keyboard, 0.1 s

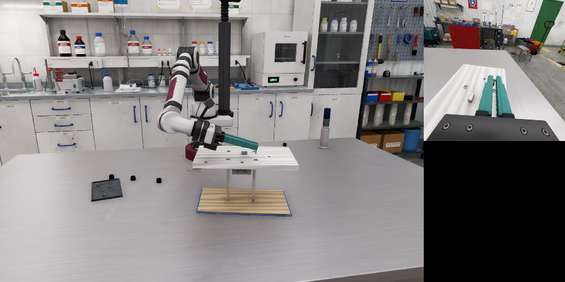R 115 248 796, 96 28 -2, -2 0 -100, 6. Camera 449, 0 28 96, 100 1 0

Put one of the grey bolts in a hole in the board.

> f1 s1 x6
